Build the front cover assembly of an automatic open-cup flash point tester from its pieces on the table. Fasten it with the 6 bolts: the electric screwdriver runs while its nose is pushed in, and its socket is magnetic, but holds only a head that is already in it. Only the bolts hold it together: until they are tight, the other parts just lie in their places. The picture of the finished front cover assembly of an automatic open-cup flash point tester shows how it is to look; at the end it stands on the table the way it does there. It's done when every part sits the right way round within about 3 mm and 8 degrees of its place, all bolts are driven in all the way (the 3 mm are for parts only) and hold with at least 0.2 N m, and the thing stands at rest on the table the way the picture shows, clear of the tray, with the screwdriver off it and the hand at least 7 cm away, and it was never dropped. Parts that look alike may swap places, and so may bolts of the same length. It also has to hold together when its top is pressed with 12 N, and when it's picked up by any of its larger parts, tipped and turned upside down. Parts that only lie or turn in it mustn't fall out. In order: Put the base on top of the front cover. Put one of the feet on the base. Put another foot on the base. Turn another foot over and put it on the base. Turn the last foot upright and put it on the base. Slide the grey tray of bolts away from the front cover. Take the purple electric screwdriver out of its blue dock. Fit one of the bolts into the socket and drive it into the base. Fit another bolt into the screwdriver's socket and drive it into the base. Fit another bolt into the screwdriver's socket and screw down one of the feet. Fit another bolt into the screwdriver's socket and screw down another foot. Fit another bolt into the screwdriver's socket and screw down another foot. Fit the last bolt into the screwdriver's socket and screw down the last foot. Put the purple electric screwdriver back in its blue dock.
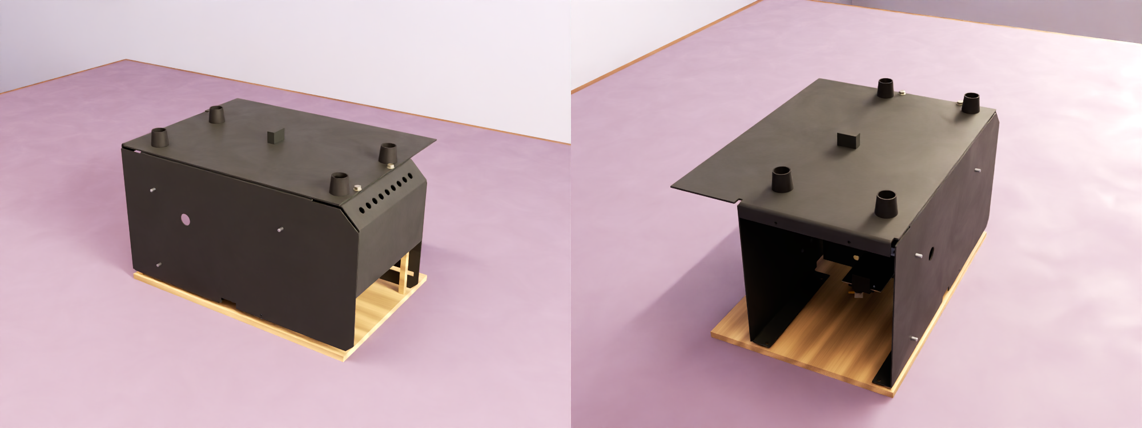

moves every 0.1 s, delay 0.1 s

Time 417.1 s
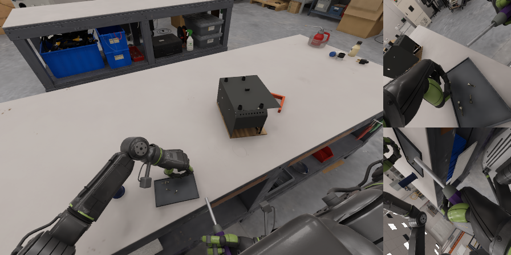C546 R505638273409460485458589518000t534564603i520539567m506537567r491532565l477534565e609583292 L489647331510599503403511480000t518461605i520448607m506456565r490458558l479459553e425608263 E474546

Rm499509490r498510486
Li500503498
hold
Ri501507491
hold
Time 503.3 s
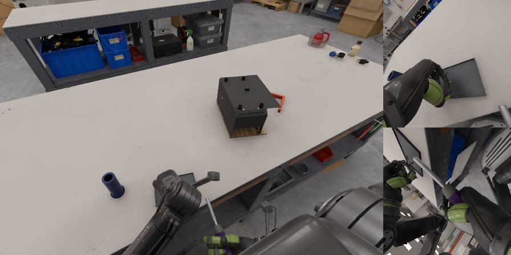C546 R506637273409460485458589518000t535564603i520539566m505537567r491532564l477534564e613583282 L483647316498600503551503414000t518460605i519446607m506455564r490458557l478458552e447626240 E474546

Rl500506480 Lt500497499
Rl500507482
Rl500507480
Rl501507482
Rl500507480
Rl500507482
Rm500509490l500506480
Ri500508491l500507482
R496499499l500507480 L500498499500502499500e495499503
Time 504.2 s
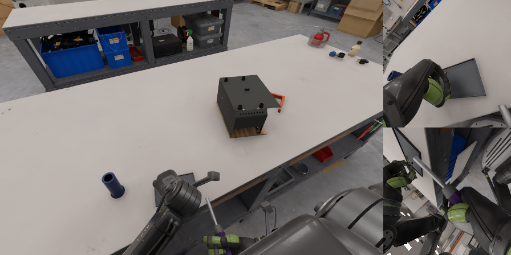C546 R506637273409460485458589518000t535564603i520539566m505537567r491532564l477534564e614583282 L483647316498600503551503414000t518459605i519447607m506455564r490458557l478458552e447626240 E474546

R487500496l501507482 L500496499500506499500e486497507
R478500494500501499500l500507480 L499494499500511499500e478496509
R472500492500502499500l500507482e491523490 L500495497500515499500e473494509
R470502490500502499500l500506480 L501496495499517499500e473494507
R469502490500502500500l500507482 L501498497499518498500
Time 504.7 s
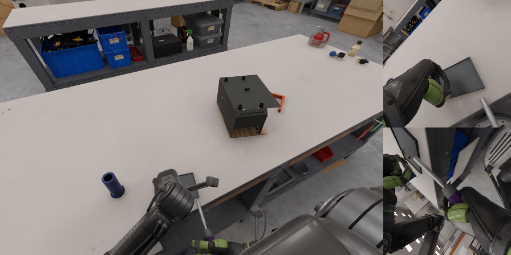C546 R494638270409460487459589518000t535564603i520539567m506537567r491532564l477534564e610594277 L484644315500600502531502405000t518459605i519447607m506455564r490458557l478458552e436623244 E474546

R471502491500503499500l500506480 L500499499499518498500
R473502493500502499500l501507482 L500499499500518498500
R478503496500501499500l500507480 L500499498500518498500
R487506502500501499500l501507482 L499500498499518499500
R494506504l500506480 L500500499499518499500e481492502
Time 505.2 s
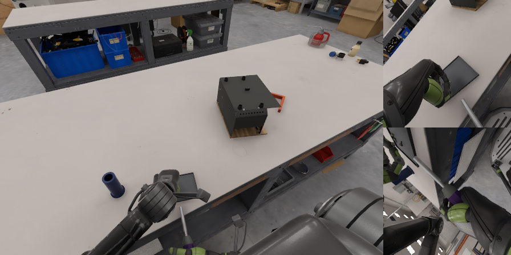C546 R482640268409460491459589519000t535564603i520539567m506537567r491532564l477534564e603605268 L485644314503600500496500400000t518459605i519447607m506455564r490458557l478458552e426621244 E474546

Rl500507482 L501500499500517498500
Rl500506480 L500500498500517498500
Ri501507490l500507482 L499500498499518498500
Rl500506480 L500500498499518498500
R499499500l500507482 L500500498499518498500
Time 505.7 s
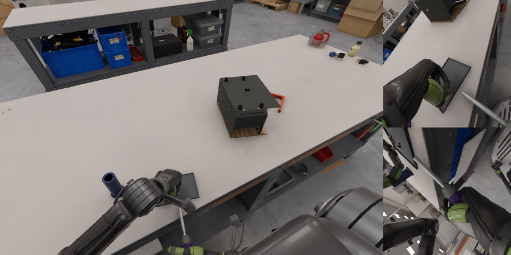C546 R482641268409460491459589519000t535564603i520539566m506537567r491532564l477534564e603606269 L485645314505600498463500407000t518459605i519447607m506455564r490458557l478458552e417617245 E474546

Rl500507480 L500500498500518498500
Rl501507482 L500501498500518499500
Rl500507480 L501501497499517499500
Rl500507482 L501500498499517498500
Rl500506480 L501500498499518498500
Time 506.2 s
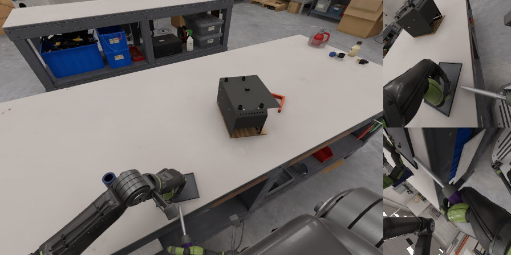C546 R482641268409460491459589519000t535564603i520539566m506537567r491532564l477534564e603606268 L486645312506600495437500423000t518459605i519447607m506455564r490458557l478458552e412613247 E474546

Rr498510487l500507482 L501500497499518498500
Rl500507480 L500500498500518498500
Rl500507482 L500500498500518499500
Rl500507480 L500500498499518499500
Rl501507482 L501500498499518498500
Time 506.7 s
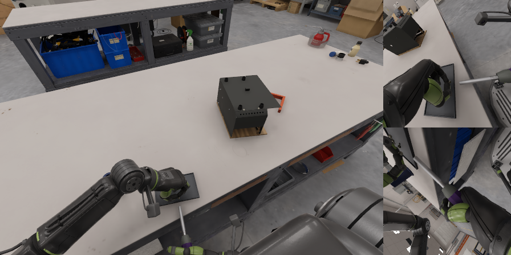C546 R482641268409460491459589519000t535564603i520539566m506537567r491532564l477534564e603606268 L487646311506599492414501449000t518459605i519447607m506455564r490458557l478458552e409608252 E474546

Ri501508491l500507480 L501500498500517498500
Rl500507482 L500500498500517499500
Rl500506480 L500502498499515499500
Rl500507482 L501505499499509499500
Rl500507480 L500507498
